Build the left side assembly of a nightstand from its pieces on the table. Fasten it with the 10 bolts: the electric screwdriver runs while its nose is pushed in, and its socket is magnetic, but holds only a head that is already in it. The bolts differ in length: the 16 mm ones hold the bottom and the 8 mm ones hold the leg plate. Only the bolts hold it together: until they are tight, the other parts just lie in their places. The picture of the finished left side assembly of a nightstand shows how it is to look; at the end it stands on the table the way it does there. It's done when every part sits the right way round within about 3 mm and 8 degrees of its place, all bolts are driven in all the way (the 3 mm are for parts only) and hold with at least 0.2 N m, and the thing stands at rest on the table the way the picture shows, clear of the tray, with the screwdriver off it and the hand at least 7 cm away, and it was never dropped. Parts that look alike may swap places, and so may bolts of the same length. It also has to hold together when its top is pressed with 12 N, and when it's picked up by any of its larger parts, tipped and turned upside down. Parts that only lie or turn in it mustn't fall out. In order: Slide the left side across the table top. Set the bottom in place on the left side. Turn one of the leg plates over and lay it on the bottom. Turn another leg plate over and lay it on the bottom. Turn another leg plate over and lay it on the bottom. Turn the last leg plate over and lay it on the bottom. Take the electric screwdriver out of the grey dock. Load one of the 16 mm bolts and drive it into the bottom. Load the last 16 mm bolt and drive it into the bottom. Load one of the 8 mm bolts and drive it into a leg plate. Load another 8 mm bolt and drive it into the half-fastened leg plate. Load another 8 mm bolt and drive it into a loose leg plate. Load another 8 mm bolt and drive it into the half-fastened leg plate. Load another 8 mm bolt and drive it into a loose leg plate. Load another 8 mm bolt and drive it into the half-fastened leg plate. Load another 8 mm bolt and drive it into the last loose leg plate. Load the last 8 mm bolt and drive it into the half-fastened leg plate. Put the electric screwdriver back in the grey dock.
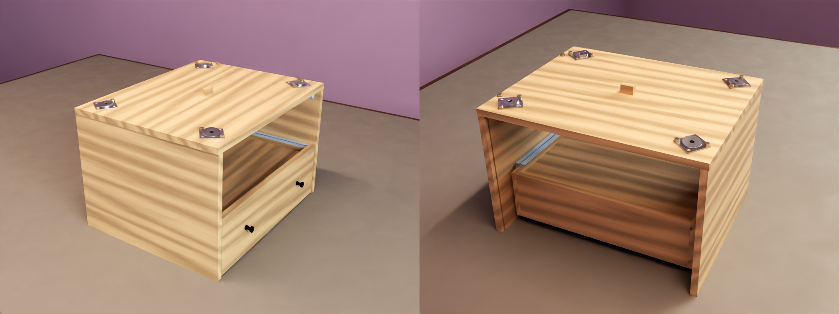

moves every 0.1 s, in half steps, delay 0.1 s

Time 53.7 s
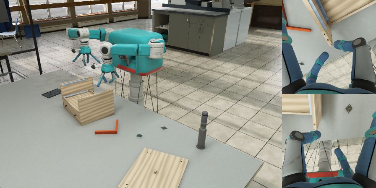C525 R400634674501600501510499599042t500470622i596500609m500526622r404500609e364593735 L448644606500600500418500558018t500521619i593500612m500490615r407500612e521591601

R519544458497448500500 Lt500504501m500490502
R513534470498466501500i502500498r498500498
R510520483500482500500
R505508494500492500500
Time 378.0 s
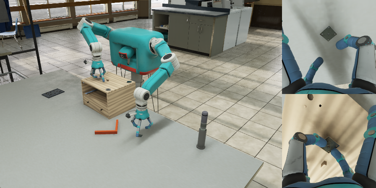C525 R425652647500600500585500553016t500485611i586500616m500515611r413500616e397574709 L500691548500600501404500526039t500526611i596500608m500474612r404500608e543609599

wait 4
R498494501500494500500
R494490502500486500500
R484484502498470501500
R475480504498454501500
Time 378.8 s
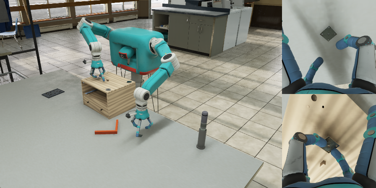C525 R424651647500600500582500558016t500485611i586500616m500515611r413500616e396574710 L500691548500600501404500526039t500526611i596500608m500474612r404500608e543609599

R464478505500438500500
R454478505500426500500
R454482505500428500500
R461488504500438500500
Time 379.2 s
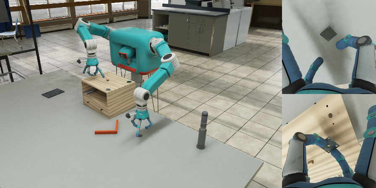C525 R417647648500600500549500587016t500485611i586500616m500515611r413500616e391575713 L500691548500600501404500526039t500526611i596500608m500474612r404500608e543609599

R470494503498454501500
R480498503498472501500
R491500502500486500500
R498498501
